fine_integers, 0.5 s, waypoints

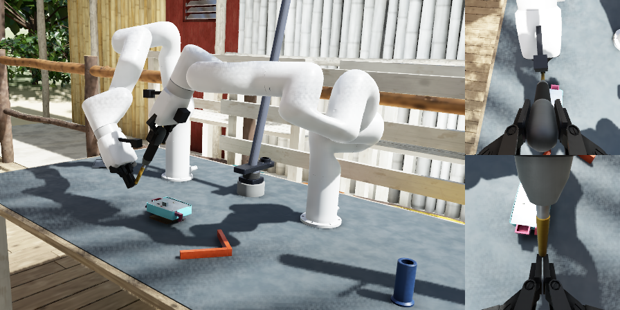R 439 -133 108, -9 55 -83, 98 18 0, 2. L 420 -19 262, 9 -47 -88, -99 -12 -4, 35. Camera 1287 1016 518, -74 -64 -22, -66 75 4
43942,-13284,10762,-16982,-20294,-5170,184,41951,-1916,26217,20690,-18618,5706,3526

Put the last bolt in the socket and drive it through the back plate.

43935,-13204,10851,-16956,-20279,-5199,0,41941,-1879,26221,19906,-19688,5986,34
